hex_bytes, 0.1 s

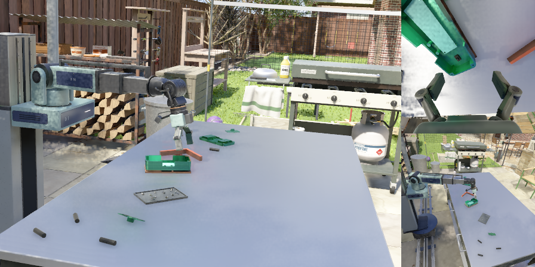R -34 472 1784, 22 97 -9, 34 1 94, 96. Base. Camera 555, 1 23 97, 100 -5 0

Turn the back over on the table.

7BA8EE81F79D7DD695002800800800
